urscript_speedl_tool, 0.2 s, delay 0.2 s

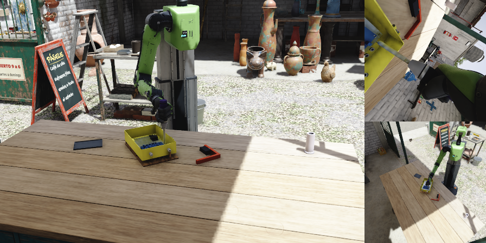R -130 615 1613, -36 11 -93, 93 10 -35, 0, tips 36 63 103, 19 35 71, 5 34 70, -9 30 66. Base. Camera 1590, -1 37 93, 100 3 0

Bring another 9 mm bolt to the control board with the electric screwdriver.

speedl(in_tool([0.000, 0.000, 0.000, 0.00, 0.00, 0.00]), a=5)
rq_move(255)
set_thumb([0.000, 0.000, 0.000])
set_index([0.000, 0.000, 0.000])
set_middle([0.000, 0.000, 0.000])
set_ring([0.000, 0.000, 0.000])
set_base([0.000, 0.000, 0.00])
